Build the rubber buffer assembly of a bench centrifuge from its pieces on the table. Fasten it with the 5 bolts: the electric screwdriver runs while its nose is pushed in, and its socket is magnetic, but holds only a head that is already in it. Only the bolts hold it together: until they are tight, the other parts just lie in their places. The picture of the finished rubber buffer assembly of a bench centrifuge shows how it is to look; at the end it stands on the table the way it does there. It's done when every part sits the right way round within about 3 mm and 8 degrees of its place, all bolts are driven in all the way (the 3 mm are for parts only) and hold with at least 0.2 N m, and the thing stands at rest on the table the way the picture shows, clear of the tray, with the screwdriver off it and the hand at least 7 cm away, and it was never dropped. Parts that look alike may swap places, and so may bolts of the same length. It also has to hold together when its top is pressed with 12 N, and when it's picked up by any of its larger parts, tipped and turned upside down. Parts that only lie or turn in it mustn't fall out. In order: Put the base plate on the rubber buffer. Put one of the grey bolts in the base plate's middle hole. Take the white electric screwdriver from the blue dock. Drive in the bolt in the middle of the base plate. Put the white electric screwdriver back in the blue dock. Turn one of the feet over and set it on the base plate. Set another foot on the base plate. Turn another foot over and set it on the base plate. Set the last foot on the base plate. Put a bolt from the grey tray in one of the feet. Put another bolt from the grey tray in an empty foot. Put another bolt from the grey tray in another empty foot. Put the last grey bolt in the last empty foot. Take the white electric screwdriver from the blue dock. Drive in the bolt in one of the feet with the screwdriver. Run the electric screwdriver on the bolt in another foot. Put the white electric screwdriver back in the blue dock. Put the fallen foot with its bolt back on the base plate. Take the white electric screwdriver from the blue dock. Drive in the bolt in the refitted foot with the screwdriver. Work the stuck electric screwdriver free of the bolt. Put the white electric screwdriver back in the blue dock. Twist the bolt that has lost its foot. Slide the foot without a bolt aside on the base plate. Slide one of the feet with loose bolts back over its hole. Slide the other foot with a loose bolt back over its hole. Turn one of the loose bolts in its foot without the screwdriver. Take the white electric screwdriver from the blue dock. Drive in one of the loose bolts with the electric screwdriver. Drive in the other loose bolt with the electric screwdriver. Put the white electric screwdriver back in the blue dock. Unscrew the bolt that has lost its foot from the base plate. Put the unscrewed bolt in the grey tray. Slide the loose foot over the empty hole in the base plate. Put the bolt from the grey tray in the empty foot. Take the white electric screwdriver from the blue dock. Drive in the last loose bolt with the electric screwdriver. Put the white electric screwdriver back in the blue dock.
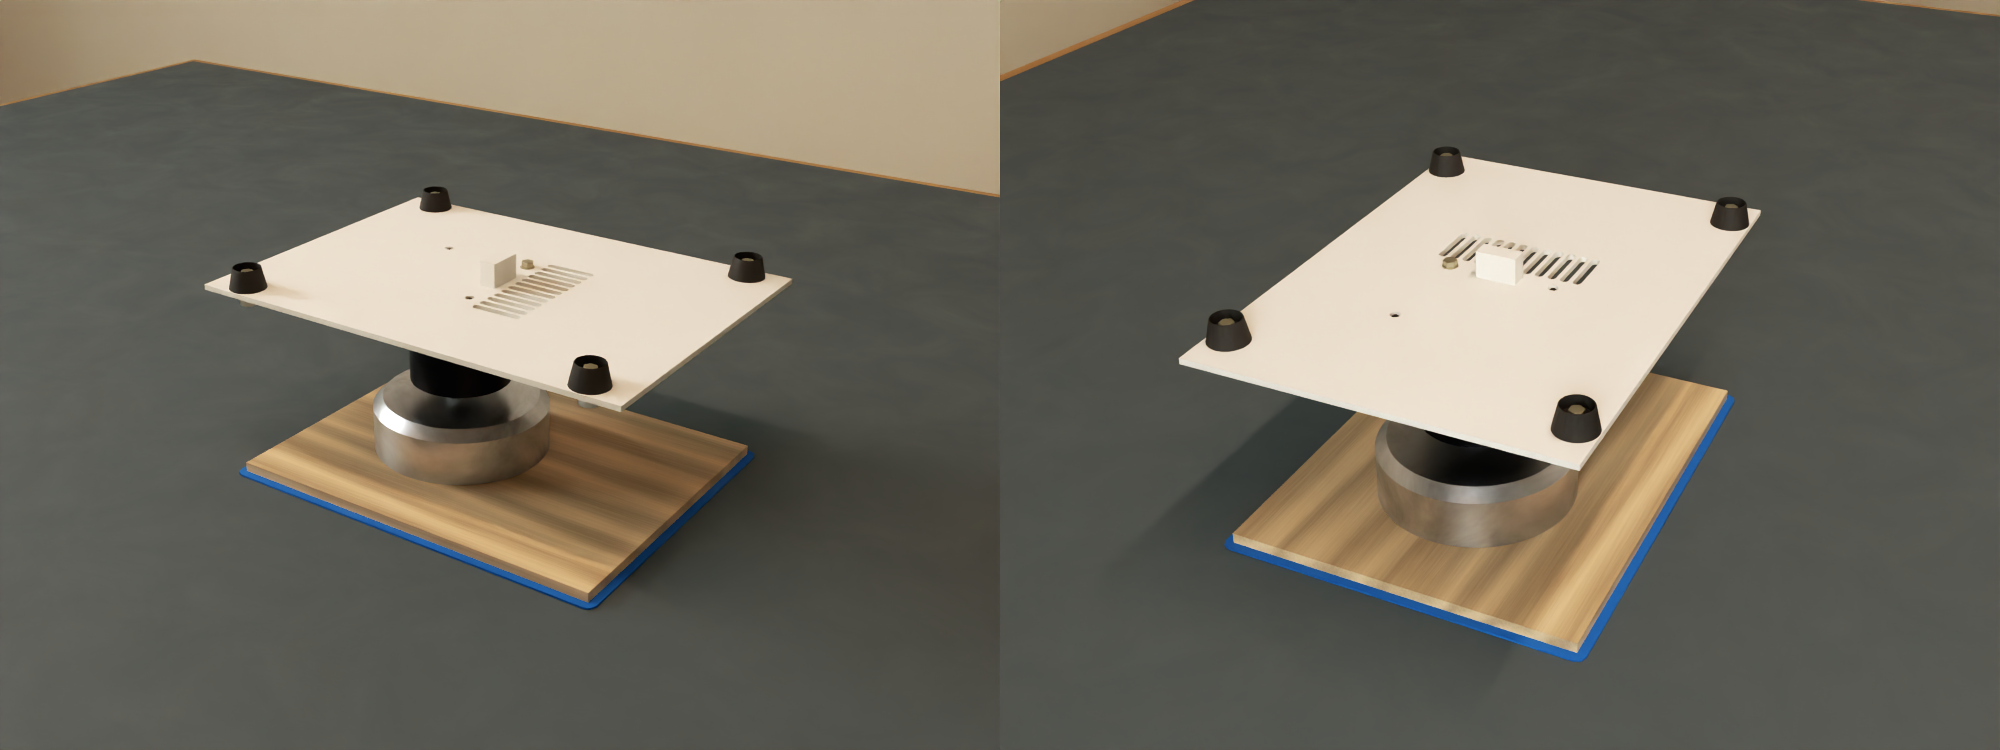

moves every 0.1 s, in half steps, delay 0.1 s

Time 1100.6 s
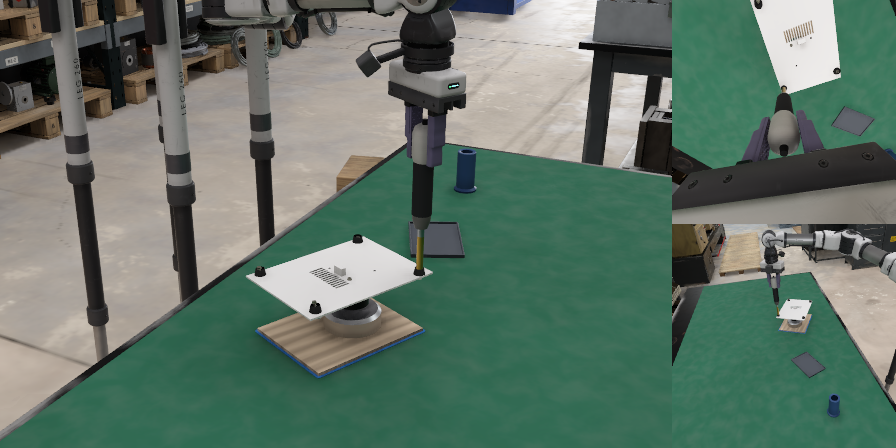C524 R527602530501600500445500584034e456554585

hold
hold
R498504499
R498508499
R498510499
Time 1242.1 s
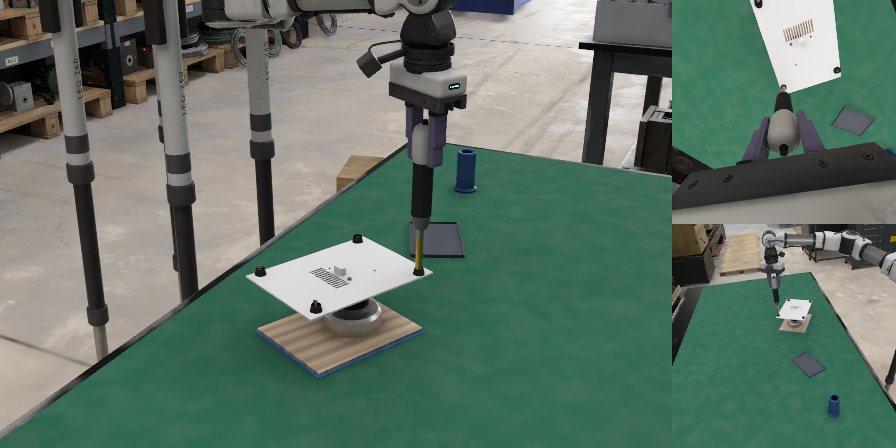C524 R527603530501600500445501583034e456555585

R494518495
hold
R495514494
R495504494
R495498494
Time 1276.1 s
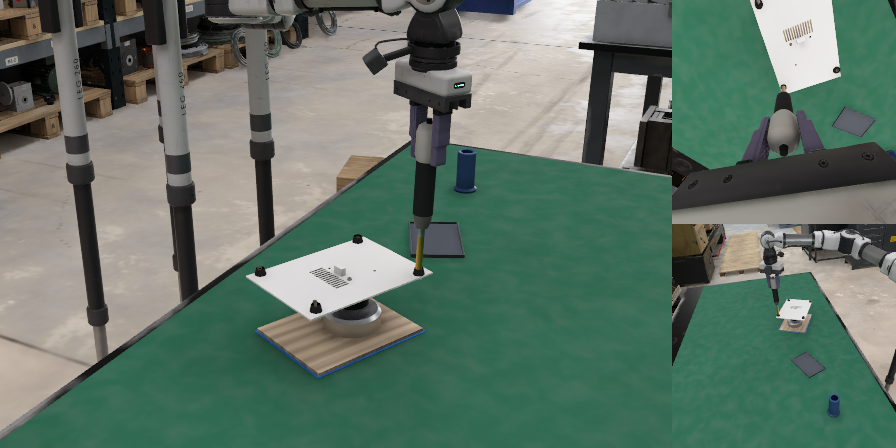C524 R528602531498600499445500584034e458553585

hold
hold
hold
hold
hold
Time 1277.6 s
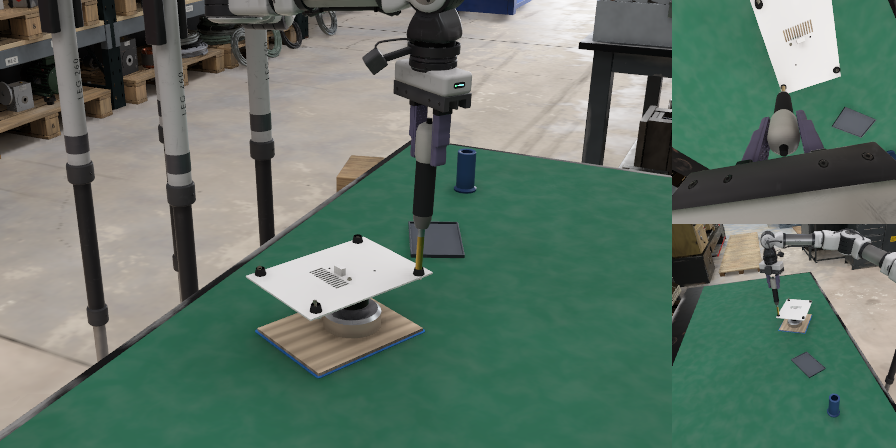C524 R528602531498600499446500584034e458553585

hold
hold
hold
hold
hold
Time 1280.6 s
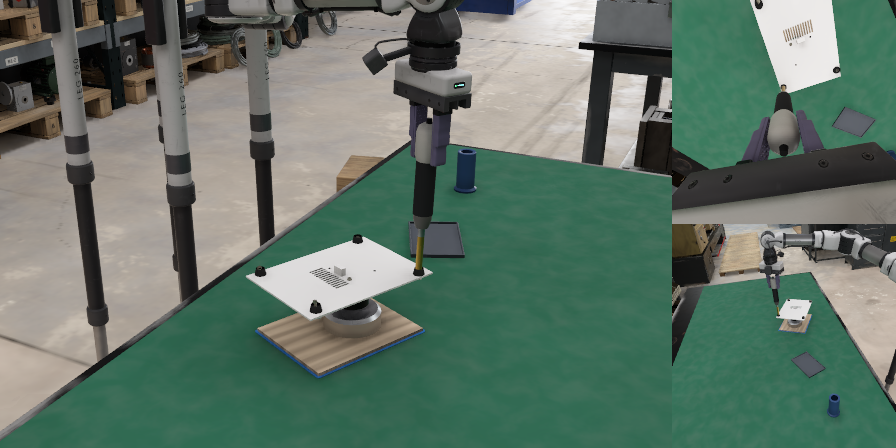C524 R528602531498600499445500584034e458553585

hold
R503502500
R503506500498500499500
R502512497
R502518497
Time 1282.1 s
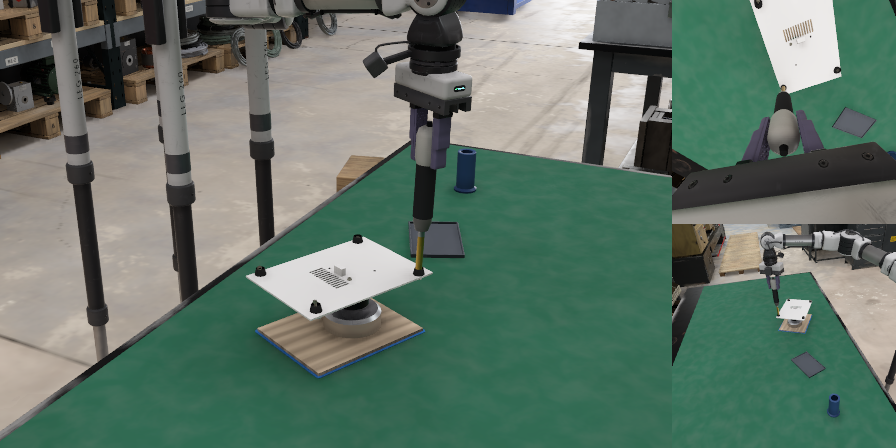C524 R528603531498600499446500584034e458554585

hold
R502516497498496499500
R502516497500482500500
R501516498500468500500
R501514498501460498500
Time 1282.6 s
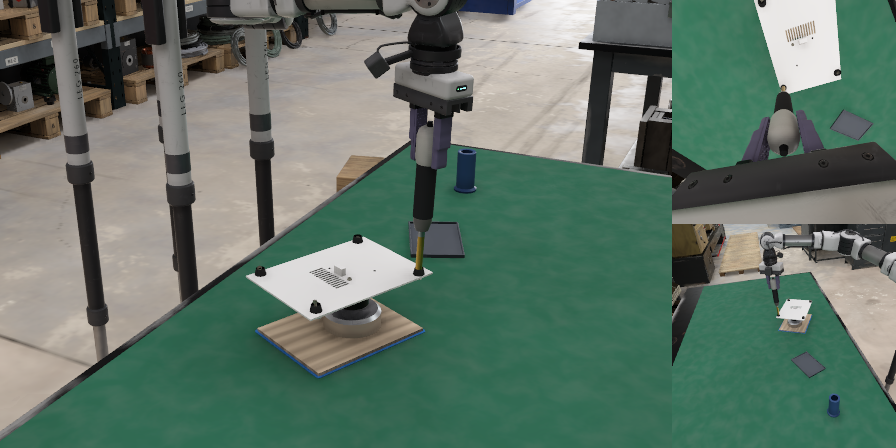C524 R528603531498600499437499578034e459554585

R501514498501458498500
R501514498500458500500
R501514498498464499500
R502514497500478497500
R502514497
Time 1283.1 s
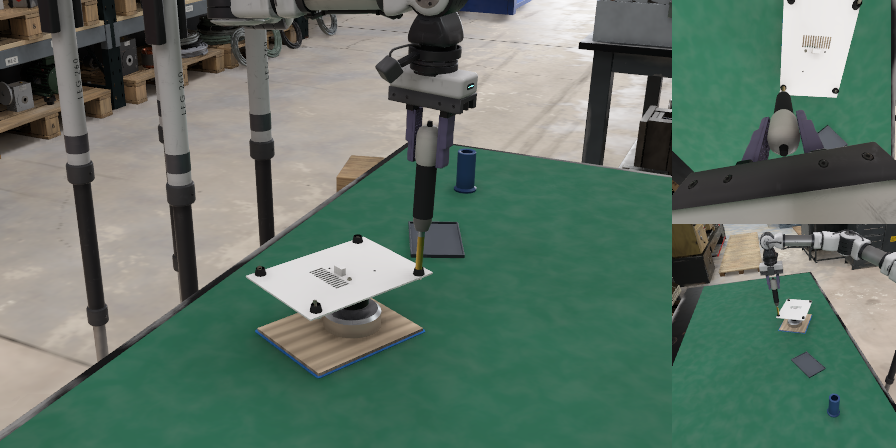C524 R528603531498600500417498555034e459554585

hold
hold
hold
R502514497498504499500
R502514497497518498500
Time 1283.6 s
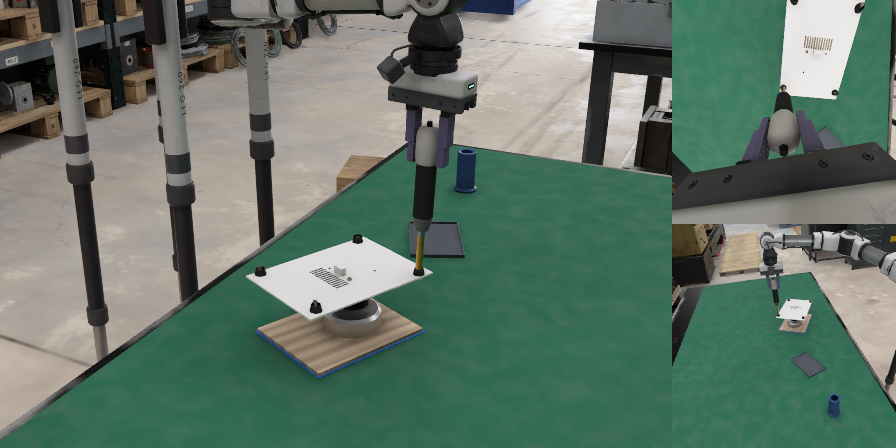C524 R528603531497600500417498555034e459554585

R501514498497532498500
R501516498497540498500
R501516498497540498500
R501516498497540498500
R501512498497536498500
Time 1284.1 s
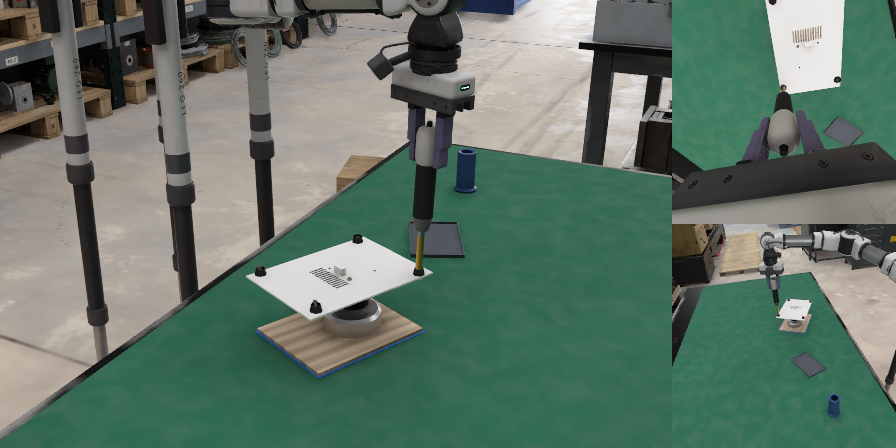C524 R528603531498600499437500578034e458554585

R501506498500522497500
R501498498
R501494498
R501496498
R501498498
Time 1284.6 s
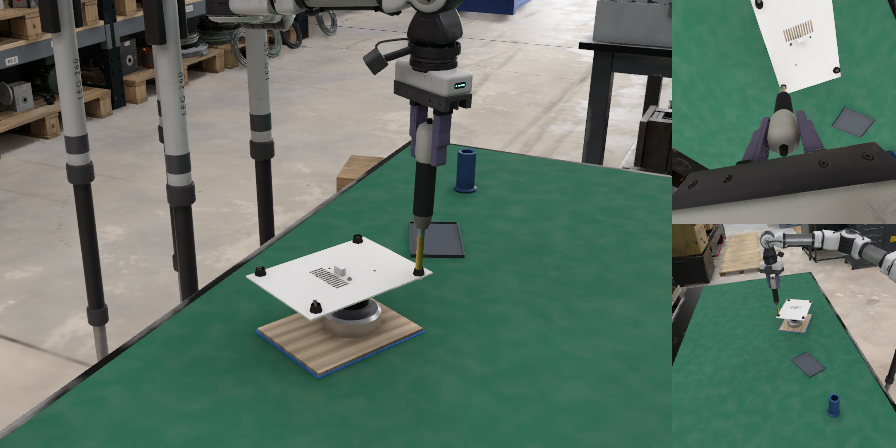C524 R528602531498600499445500584034e458553585

R501498498498502499500
hold
hold
hold
hold
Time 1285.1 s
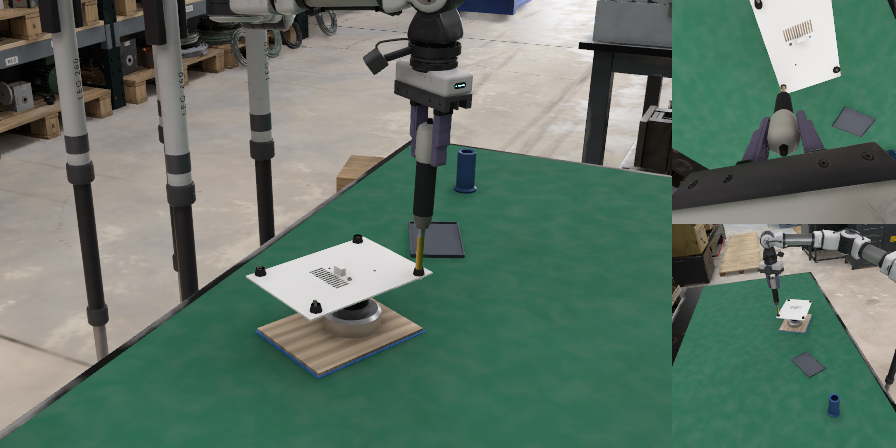C524 R528602531498600499446500584034e458553585

hold
hold
hold
hold
hold
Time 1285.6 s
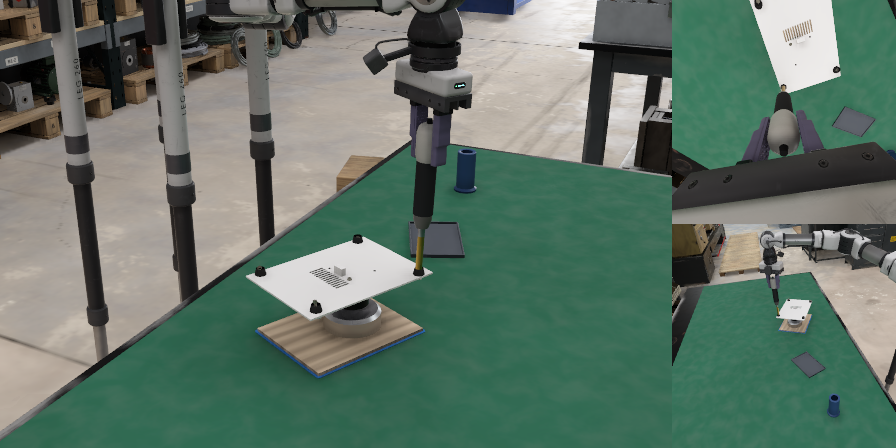C524 R528602531498600499446500584034e458553585

hold
hold
hold
hold
hold
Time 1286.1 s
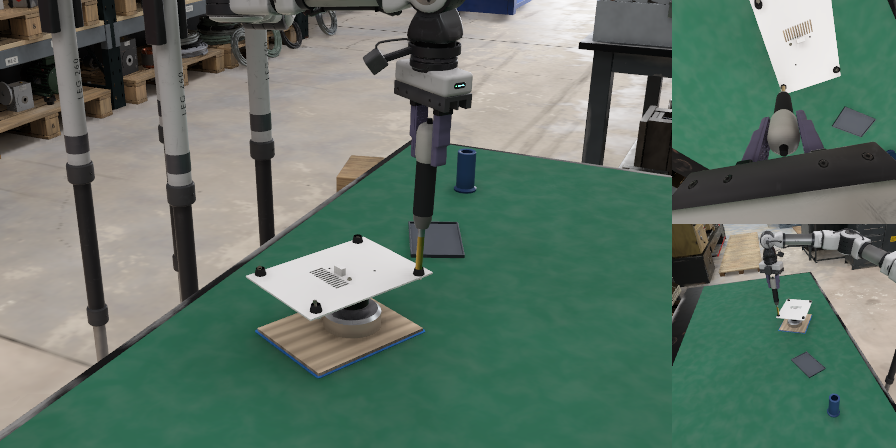C524 R528602531498600499446500584034e458553585

hold
hold
hold
hold
hold
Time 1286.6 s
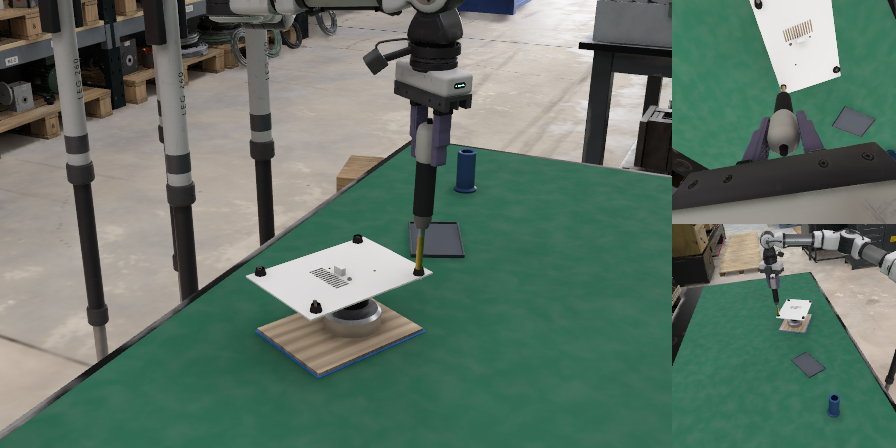C524 R528602531498600499446500584034e458553585

hold
hold
hold
hold
hold
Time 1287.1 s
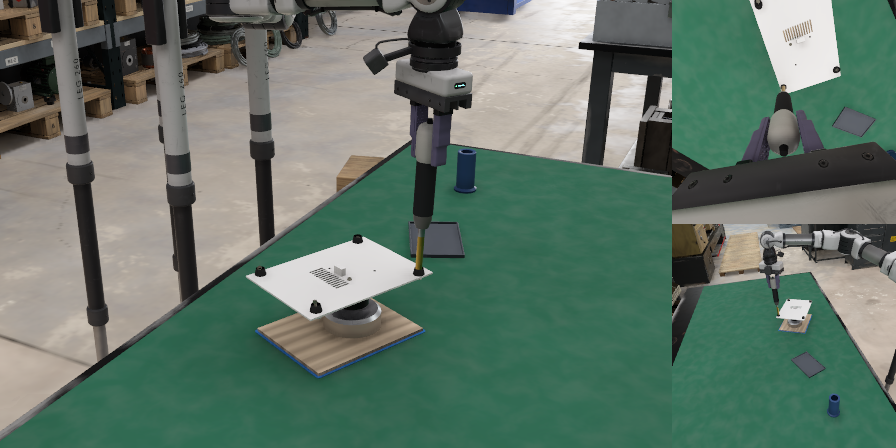C524 R528602531498600499446500584034e458553585

hold
hold
hold
hold
hold
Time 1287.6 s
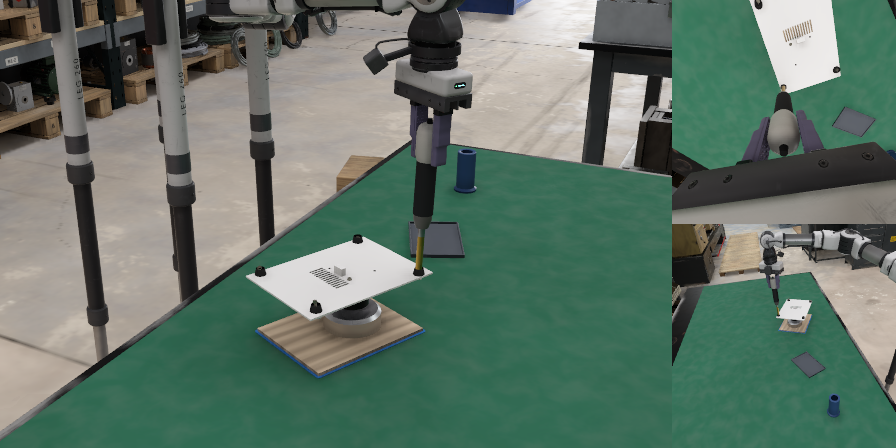C524 R528602531498600499446500584034e458553585

hold
hold
hold
hold
hold
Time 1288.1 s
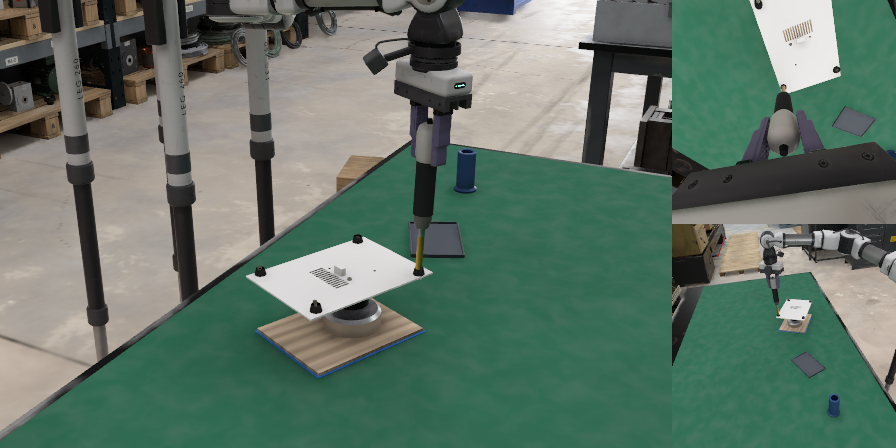C524 R528602531498600499446500584034e458553585

hold
hold
hold
hold
hold
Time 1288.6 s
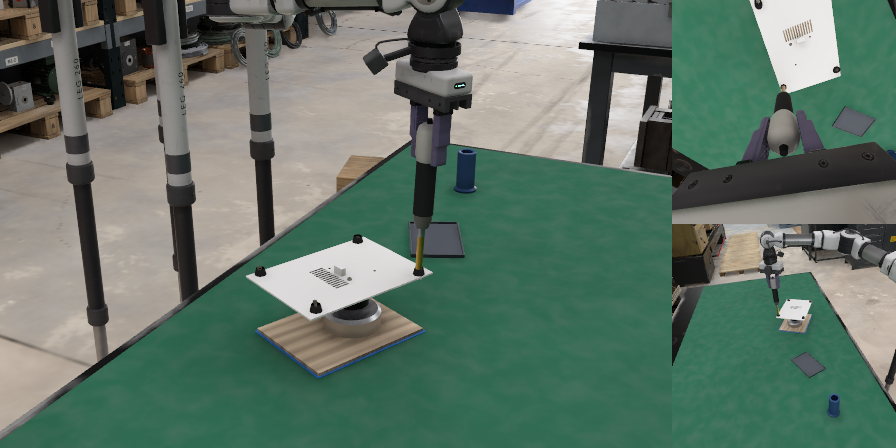C524 R528602531498600499446500584034e458553585

hold
hold
hold
hold
hold
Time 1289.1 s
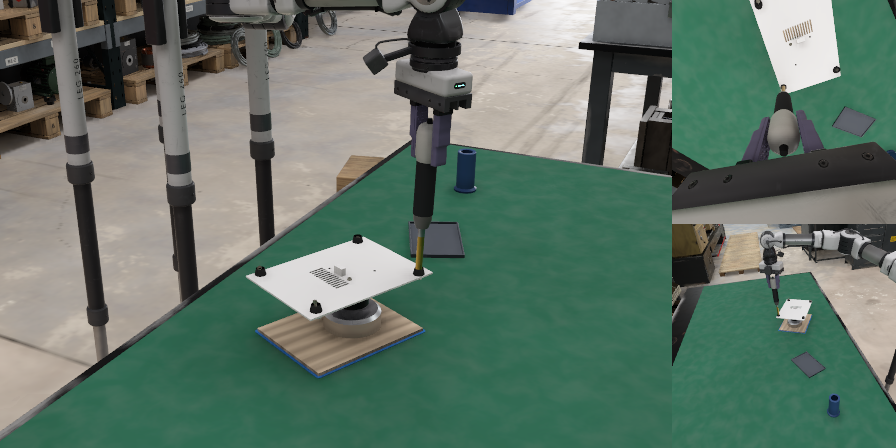C524 R528602531498600499446500584034e458553585

hold
hold
hold
hold
hold
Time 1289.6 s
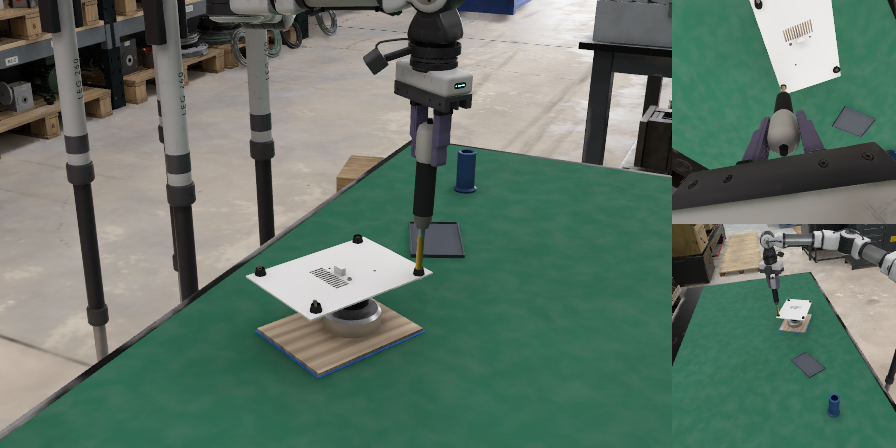C524 R528602531498600499446500584034e458553585

hold
hold
hold
hold
hold
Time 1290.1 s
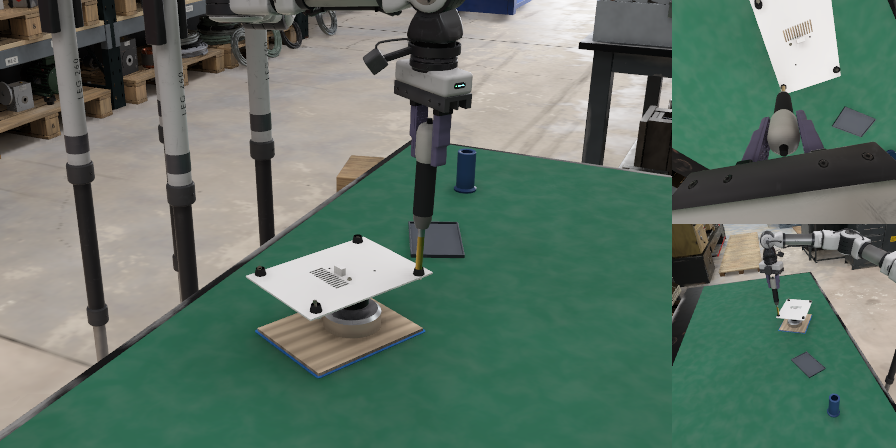C524 R528602531498600499446500584034e458553585

hold
hold
hold
hold
hold
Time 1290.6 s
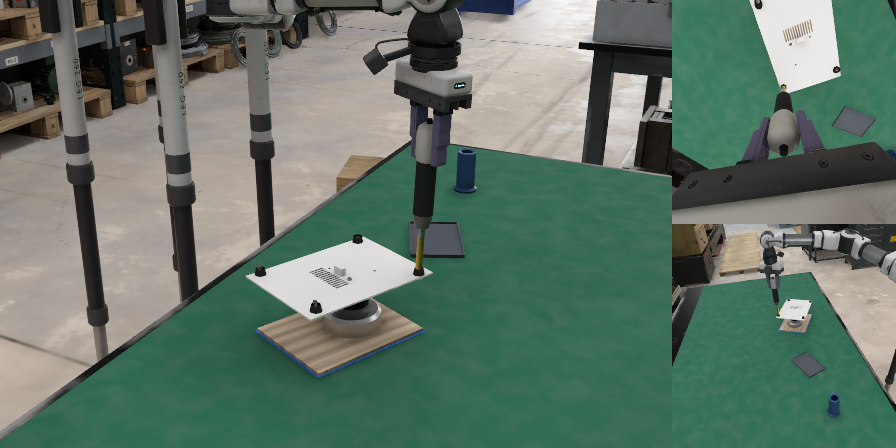C524 R528602531498600499446500584034e458553585

hold
hold
hold
hold
hold
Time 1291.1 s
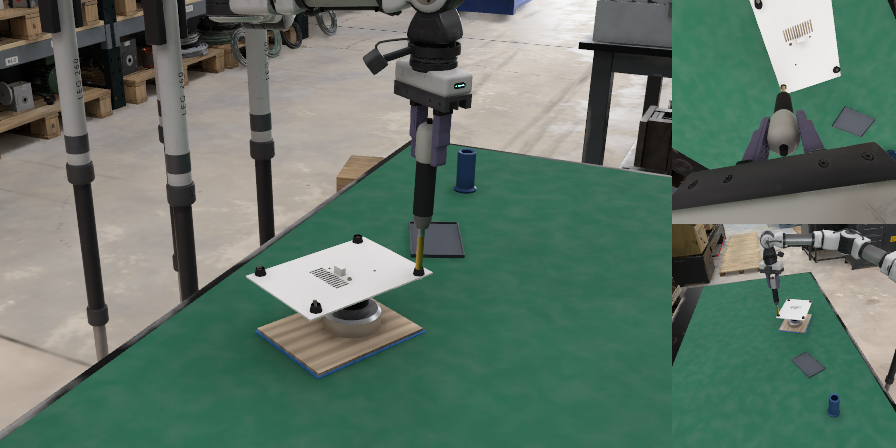C524 R528602531498600499446500584034e458553585

hold
hold
R503496500
R506494499500500500500
R510492497499500502500
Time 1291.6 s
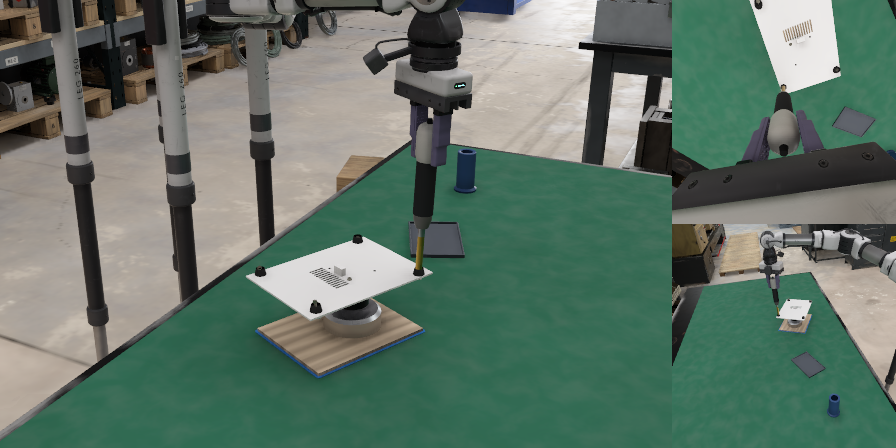C524 R528602531498600499446499584034e458553585

R514490498499498504500
R513488500
R512490504496500502500
R507490508
R503490510494500498500e487502500
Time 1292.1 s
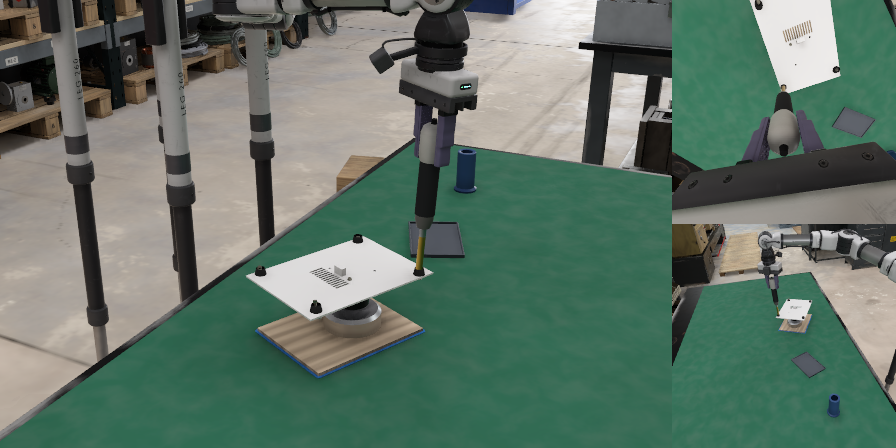C524 R530602531496600499446499584034e460552585

R496490505496498495500
R494490501
R495490496501498496500
R498490493502500497500
R502490491
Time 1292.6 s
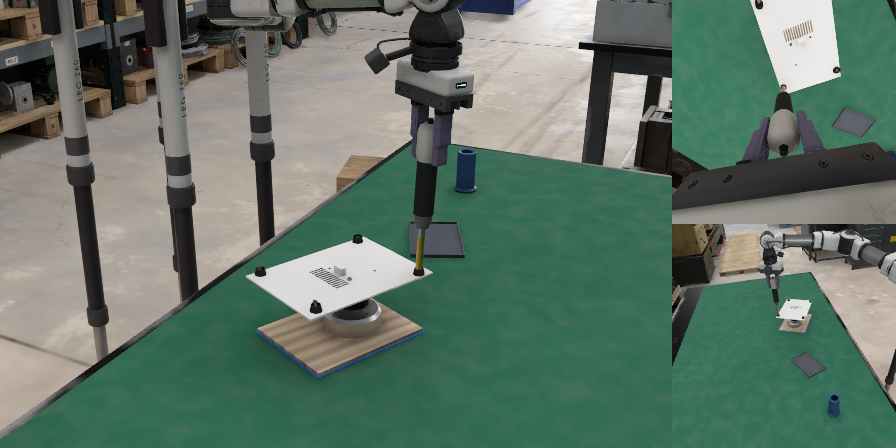C524 R528602531498600499445499584034e459554585

R504492491503500500500
R507492490502500501500
R512492491
R514492495499500502500
R514492501498500503500
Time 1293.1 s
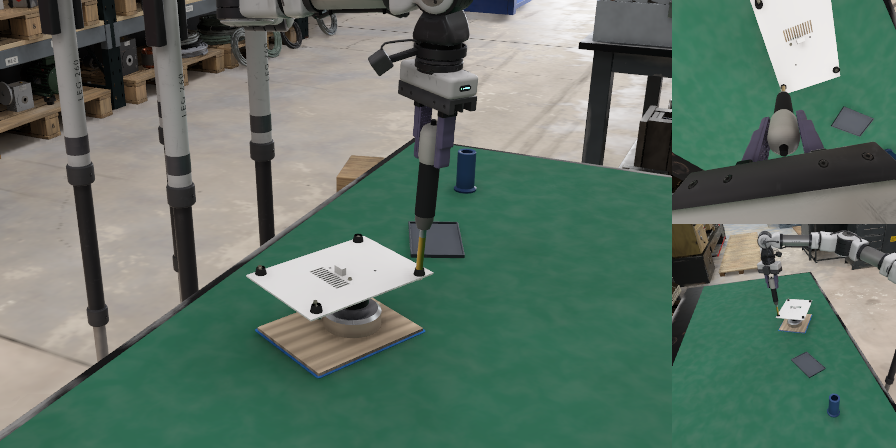C524 R530602529496600501446497584034e463554585

R512492507494500501500
R510492510
R504492511494500498500
R500492510495500496500
R497492508496498495500
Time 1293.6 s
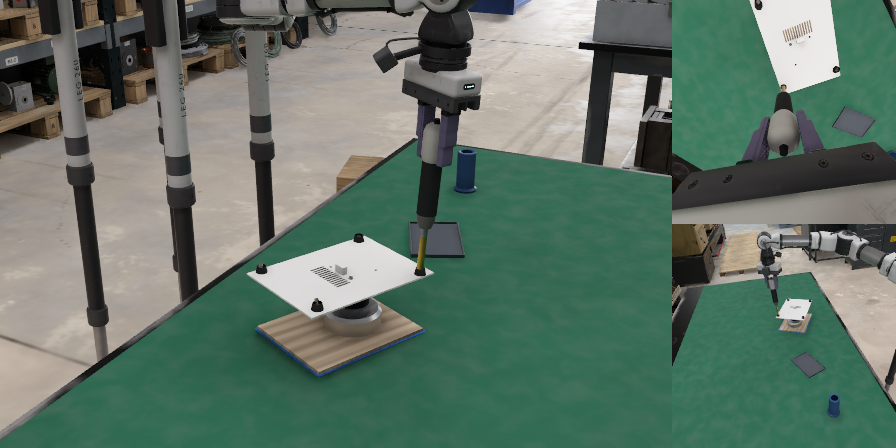C524 R530602531495600498446499584034e461553585

R495492504498498493500
R493492500
R492492494500500497500
R494492491501500498500
R498492489503500500500
